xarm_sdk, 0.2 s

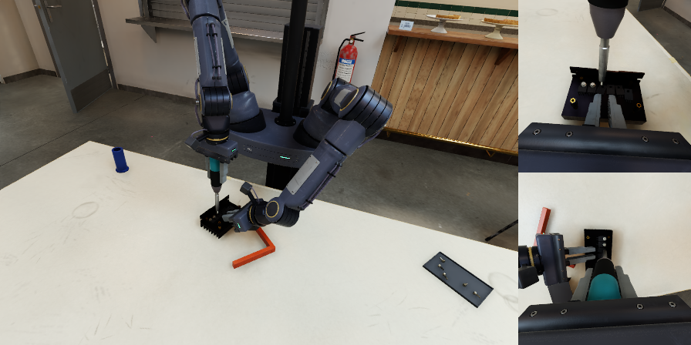R 437 -83 933, 2 0 -100, -18 -98 0, 33. L 445 -43 795, -24 -78 -57, -95 30 0, 11. Base. Camera 1037 223 1420, -78 -24 -57, -33 94 6
right.set_servo_cartesian([437.0, -83.1, 932.7, -179.9, -1.2, -10.6])
right.set_gripper_position(256)
left.set_servo_cartesian([445.1, -42.6, 795.5, -179.8, -55.2, -107.6])
left.set_gripper_position(84)
base.move(0.0, 0.0, 0.0)

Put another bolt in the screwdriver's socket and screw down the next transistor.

right.set_servo_cartesian([436.4, -82.0, 931.5, -179.9, -1.2, -10.6])
right.set_gripper_position(1)
left.set_servo_cartesian([444.6, -42.1, 792.9, -179.8, -54.8, -107.6])
base.move(0.0, 0.1, 0.0)
